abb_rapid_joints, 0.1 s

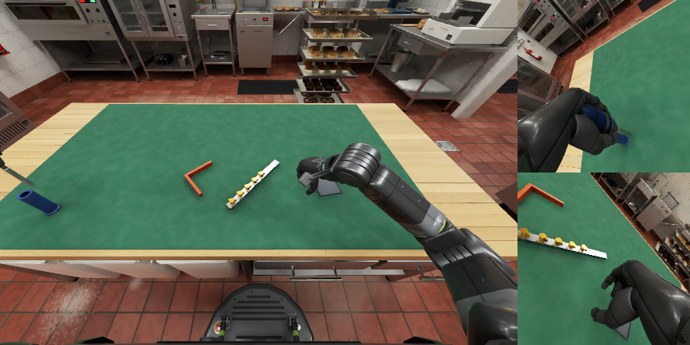R joints 44 42 -40 126 41 -89 37, 439 -148 135, 0 0 -100, 94 34 0, 23, tips 15 20 125, 15 74 126, 6 43 74, -10 41 66, -21 39 59. L joints 33 83 0 71 72 -79 1, 419 691 282, -1 0 -100, -93 -37 1, 25, tips 20 -24 125, 22 -64 126, 6 -63 124, -10 -43 56, -22 -42 51. Torso joints 262. Base. Head 0 46. Camera 104 3 588, 65 0 -76, 0 -100 0
T_ROB_R: MoveAbsJ [43.8,41.8,-40.4,126.3,41.5,-88.6,36.8], vmax, fine, tool0;
T_ROB_R: g_MoveTo 23.1;
T_ROB_R: Set_thumb [15.3,20.4,124.7];
T_ROB_R: Set_index [15.0,73.7,125.5];
T_ROB_R: Set_middle [6.0,43.3,74.1];
T_ROB_R: Set_ring [-9.8,40.6,65.6];
T_ROB_R: Set_little [-21.4,39.0,59.3];
T_ROB_L: MoveAbsJ [33.1,82.7,0.3,71.3,72.1,-78.9,0.9], vmax, fine, tool0;
T_ROB_L: g_MoveTo 24.6;
T_ROB_L: Set_thumb [19.8,-24.0,124.7];
T_ROB_L: Set_index [22.4,-64.5,125.8];
T_ROB_L: Set_middle [6.2,-62.6,124.1];
T_ROB_L: Set_ring [-10.2,-42.6,55.9];
T_ROB_L: Set_little [-21.7,-41.8,50.8];
Set_torso [262.4];
Set_base [0.0,0.0,0.0];
Set_head [0.0,45.7];

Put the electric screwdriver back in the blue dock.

T_ROB_R: MoveAbsJ [44.5,42.3,-41.0,126.4,41.9,-88.3,37.3], vmax, fine, tool0;
T_ROB_R: g_MoveTo 23.2;
T_ROB_R: Set_thumb [15.6,19.6,123.8];
T_ROB_R: Set_index [14.9,73.5,125.5];
T_ROB_R: Set_middle [6.2,43.5,74.5];
T_ROB_R: Set_ring [-9.8,40.7,65.7];
T_ROB_R: Set_little [-21.3,39.0,59.3];
T_ROB_L: MoveAbsJ [52.2,77.6,-8.5,59.6,63.0,-81.9,-5.6], vmax, fine, tool0;
T_ROB_L: g_MoveTo 9.5;
T_ROB_L: Set_thumb [19.5,-57.0,112.7];
T_ROB_L: Set_index [21.4,-47.5,119.8];
T_ROB_L: Set_middle [5.7,-48.7,117.3];
T_ROB_L: Set_ring [-10.6,-42.1,56.3];
T_ROB_L: Set_little [-21.2,-41.5,51.1];
Set_torso [261.3];
